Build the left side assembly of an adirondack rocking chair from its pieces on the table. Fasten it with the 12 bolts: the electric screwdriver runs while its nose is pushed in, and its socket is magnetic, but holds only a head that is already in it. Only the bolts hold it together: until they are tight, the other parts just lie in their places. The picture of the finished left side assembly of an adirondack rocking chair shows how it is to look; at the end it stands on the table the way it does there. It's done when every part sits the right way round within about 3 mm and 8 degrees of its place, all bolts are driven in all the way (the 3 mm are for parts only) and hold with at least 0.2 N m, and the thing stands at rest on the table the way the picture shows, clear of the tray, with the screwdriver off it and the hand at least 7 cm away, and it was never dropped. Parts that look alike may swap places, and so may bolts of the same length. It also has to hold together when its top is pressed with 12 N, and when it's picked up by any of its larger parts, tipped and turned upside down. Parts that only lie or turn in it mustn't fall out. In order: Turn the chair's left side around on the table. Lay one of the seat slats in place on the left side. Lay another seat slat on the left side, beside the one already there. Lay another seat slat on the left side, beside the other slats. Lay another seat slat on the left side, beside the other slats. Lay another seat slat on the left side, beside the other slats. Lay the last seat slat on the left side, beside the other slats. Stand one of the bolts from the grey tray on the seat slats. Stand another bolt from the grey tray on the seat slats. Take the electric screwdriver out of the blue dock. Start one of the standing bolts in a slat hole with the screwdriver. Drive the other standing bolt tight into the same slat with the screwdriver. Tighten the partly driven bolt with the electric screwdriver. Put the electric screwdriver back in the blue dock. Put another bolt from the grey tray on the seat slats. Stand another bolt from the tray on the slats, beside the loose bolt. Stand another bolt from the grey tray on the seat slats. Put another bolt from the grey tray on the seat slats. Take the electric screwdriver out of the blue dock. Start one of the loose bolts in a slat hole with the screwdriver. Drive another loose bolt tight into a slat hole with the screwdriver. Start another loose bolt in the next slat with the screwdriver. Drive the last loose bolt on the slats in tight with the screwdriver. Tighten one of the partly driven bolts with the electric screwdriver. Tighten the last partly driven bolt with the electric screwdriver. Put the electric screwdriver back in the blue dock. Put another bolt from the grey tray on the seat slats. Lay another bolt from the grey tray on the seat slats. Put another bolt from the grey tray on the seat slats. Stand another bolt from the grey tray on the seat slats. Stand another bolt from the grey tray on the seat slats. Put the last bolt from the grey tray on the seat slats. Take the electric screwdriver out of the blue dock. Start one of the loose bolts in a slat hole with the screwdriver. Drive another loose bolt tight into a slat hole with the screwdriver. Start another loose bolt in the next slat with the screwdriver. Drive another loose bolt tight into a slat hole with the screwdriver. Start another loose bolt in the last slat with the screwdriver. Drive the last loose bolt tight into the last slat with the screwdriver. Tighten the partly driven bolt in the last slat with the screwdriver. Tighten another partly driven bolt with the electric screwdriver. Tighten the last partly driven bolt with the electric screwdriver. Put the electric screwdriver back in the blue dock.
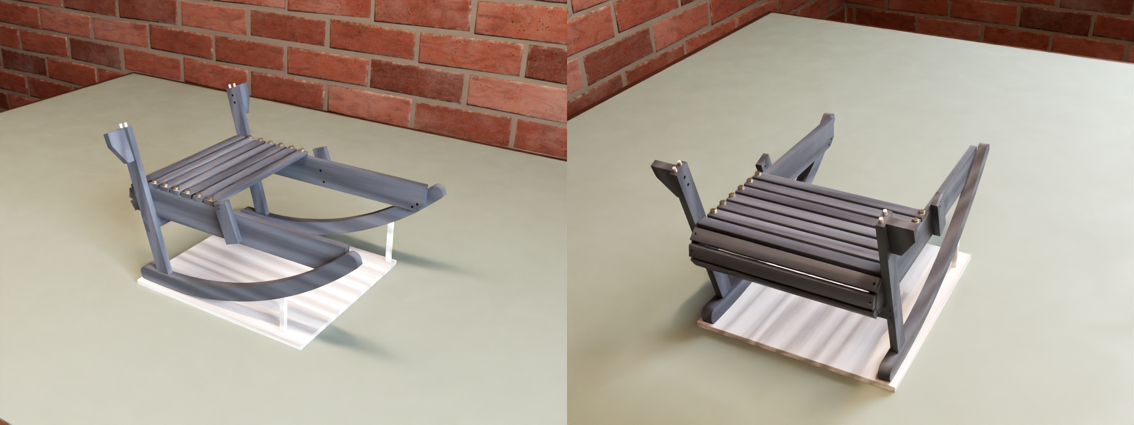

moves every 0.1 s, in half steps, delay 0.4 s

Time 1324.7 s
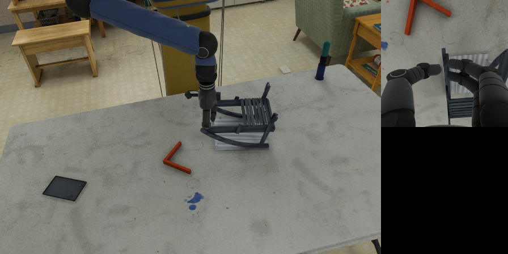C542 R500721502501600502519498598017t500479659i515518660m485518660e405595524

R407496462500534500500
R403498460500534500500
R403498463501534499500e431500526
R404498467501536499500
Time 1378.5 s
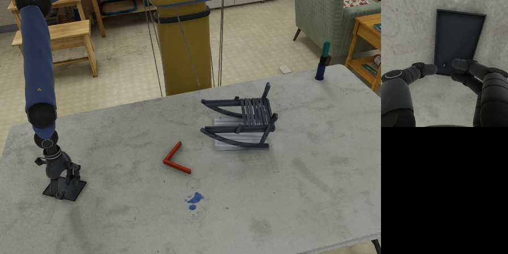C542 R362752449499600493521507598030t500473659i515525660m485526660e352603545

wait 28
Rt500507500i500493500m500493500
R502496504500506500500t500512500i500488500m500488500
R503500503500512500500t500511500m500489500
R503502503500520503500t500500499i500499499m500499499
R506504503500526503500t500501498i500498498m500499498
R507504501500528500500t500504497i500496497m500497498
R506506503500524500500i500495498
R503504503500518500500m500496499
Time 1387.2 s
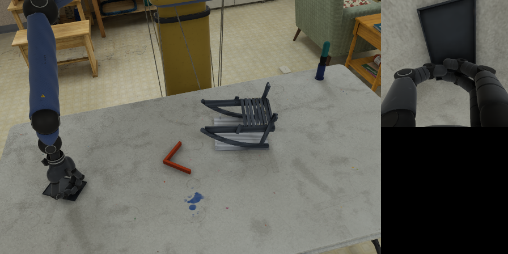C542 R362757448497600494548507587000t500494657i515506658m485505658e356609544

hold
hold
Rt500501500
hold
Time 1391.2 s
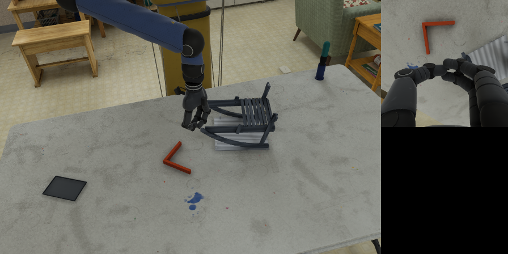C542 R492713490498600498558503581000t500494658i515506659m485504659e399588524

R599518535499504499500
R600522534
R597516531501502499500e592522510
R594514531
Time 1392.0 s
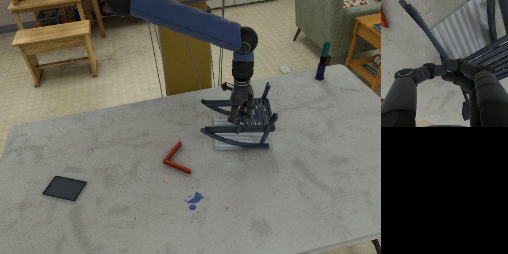C542 R533720503498600499561502579000t500494658i515506659m485504659e439595523

R516500509
R506498503500502500500
hold
hold
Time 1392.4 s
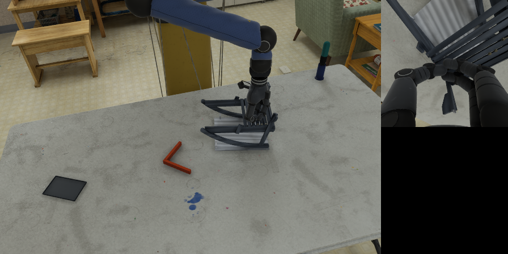C542 R551723509499600499562501579000t500494658i515506659m485504659e453599526

hold
hold
hold
hold
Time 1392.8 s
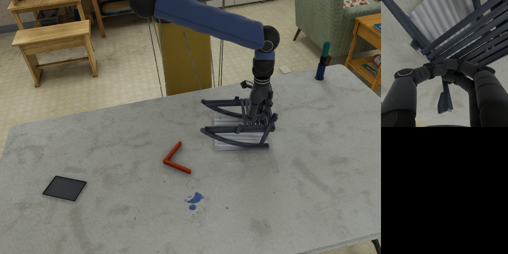C542 R553724510499600499562501578000t500494658i515506659m485504659e455599526

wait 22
R502500504
R502502504500498500500
R503504503
R503506503501498499500
R502508504
R500506503
R500504503
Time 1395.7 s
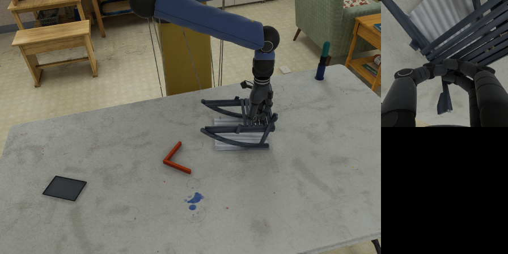C542 R553724510499600499562501579000t500494658i515506659m485504659e455599526

hold
R500500503
hold
hold
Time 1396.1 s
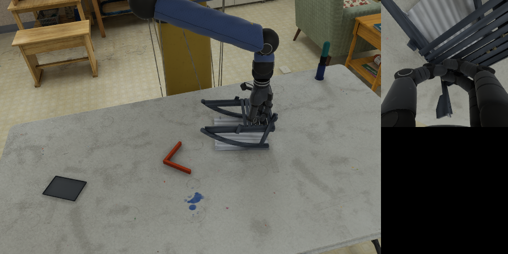C542 R553726510500600500561500579000t500494658i515506659m485504659e455601527

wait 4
R503498503499500499500
R503500503
hold
hold
hold
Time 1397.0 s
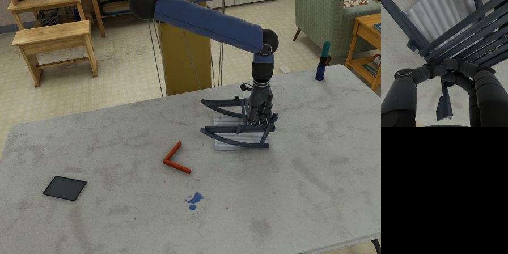C542 R553726510500600500561500579000t500494658i515506659m485504659e455601527

hold
hold
hold
hold
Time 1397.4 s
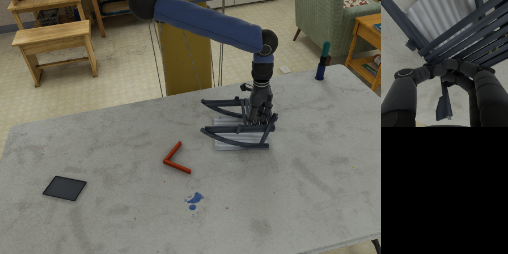C542 R553727510500600500561500579000t500494658i515506659m485504659e454601527

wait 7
Rm500501500
Rt500500499i500499500
Rt500499500
hold
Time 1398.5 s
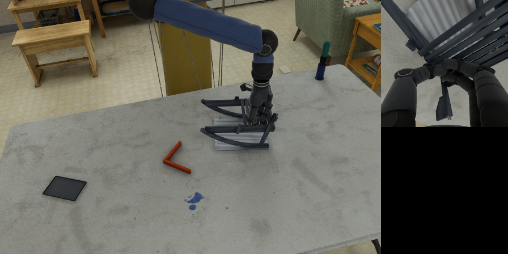C542 R553727510500600500561500579000t500494658i515506659m485504659e454601527

Rt500501500m500501500
Rt500498500i500502500m500503500
Rt500495500i500506500m500507500
Rt500493501i500507501m500508501
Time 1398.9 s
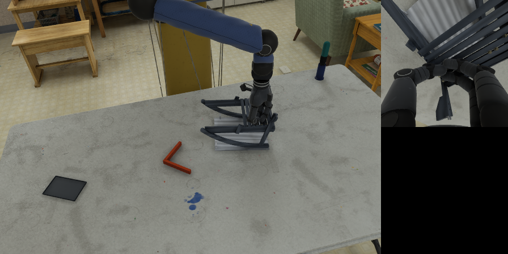C542 R553727510500600500561500579000t500493658i515506660m485505659e454601527

hold
Ri500503500
hold
Rt500499500
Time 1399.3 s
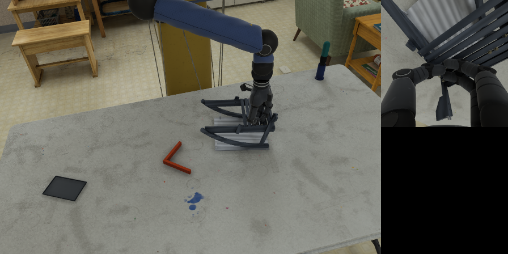C542 R553727510500600500561500579000t500489658i515509660m485509659e454601527

hold
hold
R500496503
R500494503
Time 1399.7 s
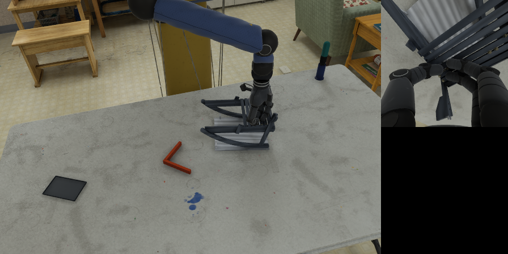C542 R553727510500600500561500579005t500486659i515513660m485513660e454601527

R501490501t500494500i500506500m500506500
R501486501t500492500i500508500m500508500
R500480503
R501476501
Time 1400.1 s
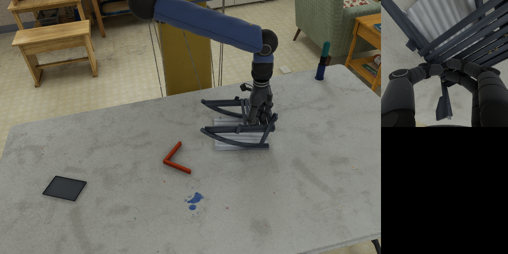C542 R553727510500600500561500579006t500485659i515513660m485513660e454601527

R503474500
R503480503
R502486504
hold
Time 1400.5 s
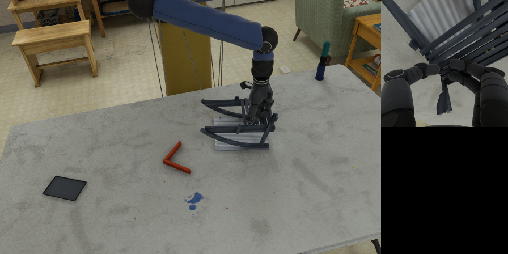C542 R553724510500600499561500579020t500478659i515521660m485521660e453600526

hold
hold
hold
hold
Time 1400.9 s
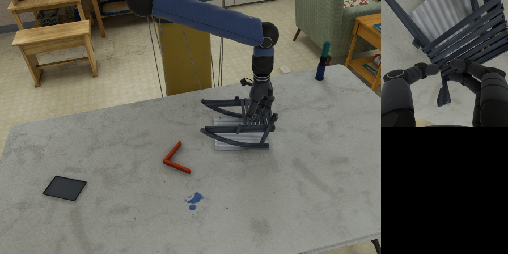C542 R553720510500600499561500579021t500477659i515521660m485521660e453598526

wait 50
R501492501
R501482501
R500468503e500480497
R500456503e503460494
R501450501e507444493
R503450503503500500500e510438495
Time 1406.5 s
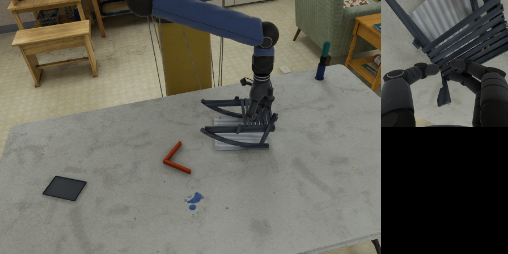C542 R553720510500600500561500579021t500477659i515521660m485521660e453597526

R503458503e510444498
R503468503e508458500
R500484503
hold
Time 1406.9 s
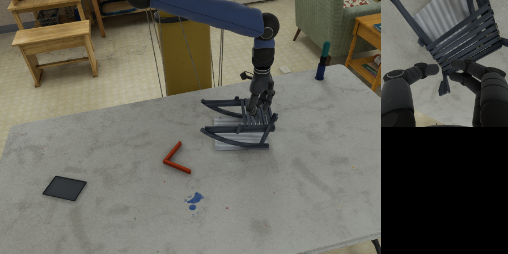C542 R553712510500600499561500579021t500477659i515521660m485521660e453589524

hold
hold
hold
hold
